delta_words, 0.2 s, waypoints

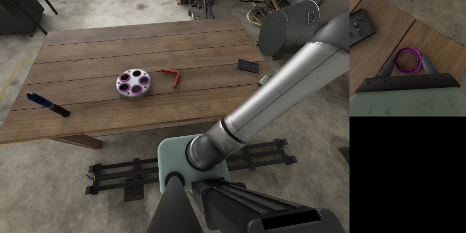R 586 617 472, 38 84 39, 72 0 -70, 74. Base. Camera 632, 0 91 40, 100 0 0

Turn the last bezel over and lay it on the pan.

R left 1 near 2 tipaway 7 tipright 7 close 2
